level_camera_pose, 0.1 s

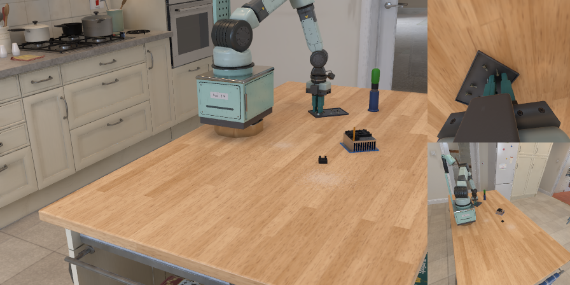R 425 625 2104, 0 100 0, -78 0 62, 14. Camera 642, -1 34 94, 100 4 0
R606656776500600500422500562014

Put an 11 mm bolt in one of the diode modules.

R606656776500600500422500562000
